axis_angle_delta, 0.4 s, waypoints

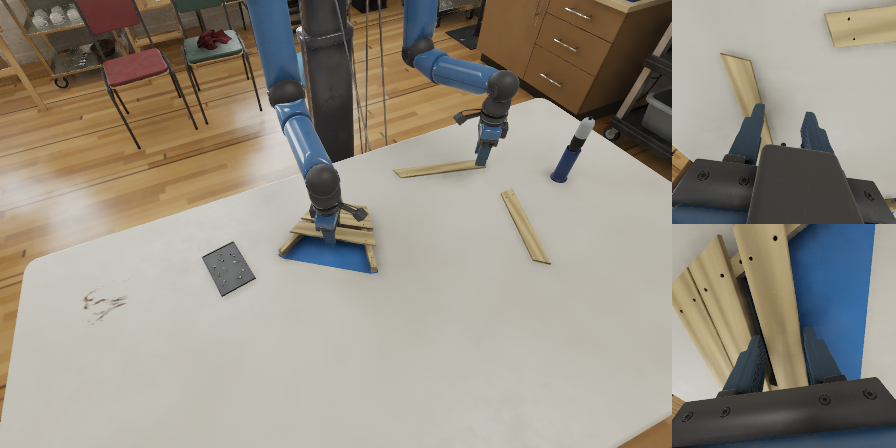R 441 -223 41, -13 10 -99, 79 -58 -17, 44. L 403 269 92, -1 0 -100, 81 -58 0, 44. Base. Camera 1055 -421 832, -61 21 -76, 39 92 -6

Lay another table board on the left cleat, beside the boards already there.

right position: -0.5 0.4 0.2; rotation: 0.56 0.83 0.01 4.5
left position: 0.0 0.0 0.0
base: 0.0 0.0 0.0
